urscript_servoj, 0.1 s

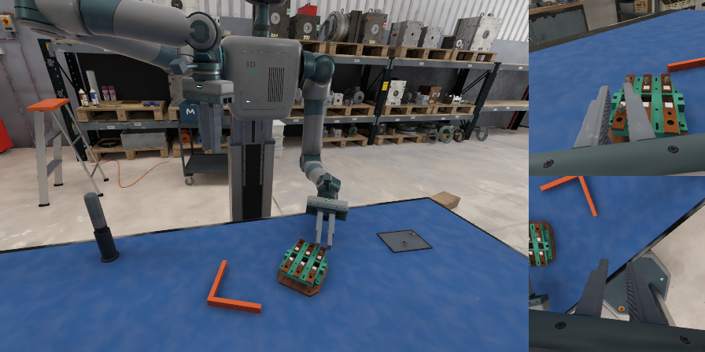R joints 112 50 -105 130 -78 82 127, 456 -229 338, 0 1 -100, -77 -64 0, 24. L joints -6 5 -14 110 -149 31 -28, 606 60 86, 85 -47 -24, -49 -87 1, 20. Torso joints 772. Base. Camera 1069 -253 551, -86 24 -44, 25 97 4
servoj([1.9633, 0.8796, -1.8359, 2.2757, -1.3534, 1.4393, 2.2214]) # right
rq_move(207) # right
servoj([-0.0964, 0.0807, -0.2369, 1.9284, -2.5958, 0.5464, -0.4834]) # left
rq_move(216) # left
set_torso([0.772])
set_base([0.000, 0.000, 0.0000])

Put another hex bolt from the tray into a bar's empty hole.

servoj([-0.0764, -0.0444, -0.0696, 2.0639, -2.6507, 0.9080, -0.2349]) # left
rq_move(206) # left
set_base([0.000, 0.000, -0.0002])
